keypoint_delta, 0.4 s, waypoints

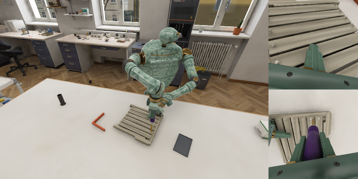R 122 600 564, 1 100 0, -31 0 -95, 30. L 120 781 714, -71 56 -43, -52 0 85, 0. Base. Camera 823, 0 58 81, 100 0 0

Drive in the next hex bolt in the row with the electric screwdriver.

R500500500497499490503499509 L500504500499503504503503496 B500500500
